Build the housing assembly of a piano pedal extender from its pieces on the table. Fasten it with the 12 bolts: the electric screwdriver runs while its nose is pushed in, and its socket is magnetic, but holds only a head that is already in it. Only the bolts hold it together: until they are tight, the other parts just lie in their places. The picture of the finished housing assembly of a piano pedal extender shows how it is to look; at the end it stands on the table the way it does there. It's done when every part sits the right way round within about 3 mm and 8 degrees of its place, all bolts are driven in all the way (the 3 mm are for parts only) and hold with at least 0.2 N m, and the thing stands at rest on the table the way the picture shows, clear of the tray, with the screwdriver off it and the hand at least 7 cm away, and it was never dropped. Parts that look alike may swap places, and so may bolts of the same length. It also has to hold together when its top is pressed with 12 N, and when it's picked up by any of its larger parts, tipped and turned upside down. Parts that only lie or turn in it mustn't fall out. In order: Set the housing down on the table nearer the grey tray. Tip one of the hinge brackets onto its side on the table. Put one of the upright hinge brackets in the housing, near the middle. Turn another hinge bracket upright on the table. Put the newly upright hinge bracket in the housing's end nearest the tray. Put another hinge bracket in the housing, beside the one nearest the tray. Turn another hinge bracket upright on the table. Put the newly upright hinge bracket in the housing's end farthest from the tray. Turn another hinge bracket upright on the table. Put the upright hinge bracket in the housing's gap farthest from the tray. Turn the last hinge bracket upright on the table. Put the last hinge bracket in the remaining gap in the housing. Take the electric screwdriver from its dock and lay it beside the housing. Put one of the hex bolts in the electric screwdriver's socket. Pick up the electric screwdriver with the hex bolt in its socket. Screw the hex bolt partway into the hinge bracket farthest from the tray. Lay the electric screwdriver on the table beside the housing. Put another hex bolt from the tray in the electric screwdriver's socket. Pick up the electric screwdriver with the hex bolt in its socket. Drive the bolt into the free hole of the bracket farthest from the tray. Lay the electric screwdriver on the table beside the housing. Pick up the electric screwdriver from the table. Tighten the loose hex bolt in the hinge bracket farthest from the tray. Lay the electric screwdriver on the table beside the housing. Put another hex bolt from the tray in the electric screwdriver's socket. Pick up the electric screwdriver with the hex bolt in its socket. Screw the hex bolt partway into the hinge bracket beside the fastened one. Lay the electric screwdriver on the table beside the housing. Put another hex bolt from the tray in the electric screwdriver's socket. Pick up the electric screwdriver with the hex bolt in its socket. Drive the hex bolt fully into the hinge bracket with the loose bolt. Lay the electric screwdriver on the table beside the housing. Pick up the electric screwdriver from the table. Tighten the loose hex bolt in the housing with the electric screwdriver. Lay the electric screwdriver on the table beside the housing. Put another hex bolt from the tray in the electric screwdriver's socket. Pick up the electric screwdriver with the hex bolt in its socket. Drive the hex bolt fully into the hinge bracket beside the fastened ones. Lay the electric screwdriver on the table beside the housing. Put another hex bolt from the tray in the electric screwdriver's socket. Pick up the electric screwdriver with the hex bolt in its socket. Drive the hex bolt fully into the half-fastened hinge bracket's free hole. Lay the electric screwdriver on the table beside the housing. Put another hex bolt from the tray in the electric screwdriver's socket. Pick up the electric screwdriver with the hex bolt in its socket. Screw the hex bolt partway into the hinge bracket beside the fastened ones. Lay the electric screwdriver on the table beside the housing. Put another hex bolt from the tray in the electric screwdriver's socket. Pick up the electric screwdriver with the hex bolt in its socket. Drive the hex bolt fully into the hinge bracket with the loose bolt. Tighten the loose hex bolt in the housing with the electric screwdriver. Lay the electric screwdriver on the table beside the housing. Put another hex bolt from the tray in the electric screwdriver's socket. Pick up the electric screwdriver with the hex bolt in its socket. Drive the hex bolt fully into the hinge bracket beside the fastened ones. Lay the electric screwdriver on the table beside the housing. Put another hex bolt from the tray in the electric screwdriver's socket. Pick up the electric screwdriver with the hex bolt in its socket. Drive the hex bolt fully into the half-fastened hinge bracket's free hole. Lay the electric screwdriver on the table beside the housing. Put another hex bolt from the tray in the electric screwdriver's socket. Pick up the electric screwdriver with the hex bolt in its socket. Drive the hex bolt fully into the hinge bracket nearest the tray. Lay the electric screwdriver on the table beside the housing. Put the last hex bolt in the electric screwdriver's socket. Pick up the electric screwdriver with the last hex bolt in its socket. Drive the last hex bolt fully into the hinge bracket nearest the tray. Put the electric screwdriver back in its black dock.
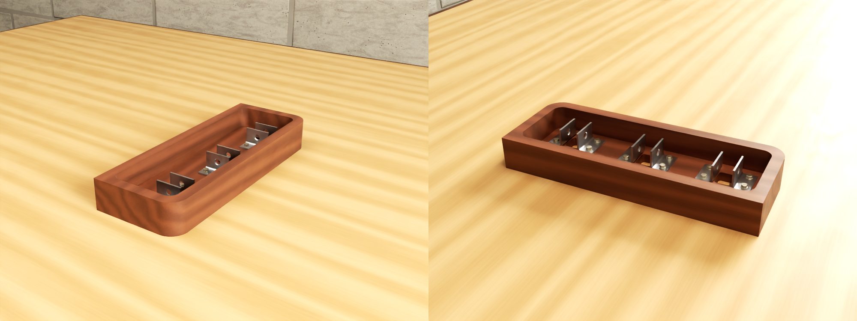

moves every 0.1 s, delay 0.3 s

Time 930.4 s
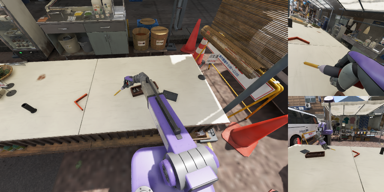C554 R458694421467594495431479569015t514530622i522564623m504557621r488557619l473558608e503648383 E495554

R510478507511490485500
R510480505511490486500
R510481504512490486500
R509483502513490487500
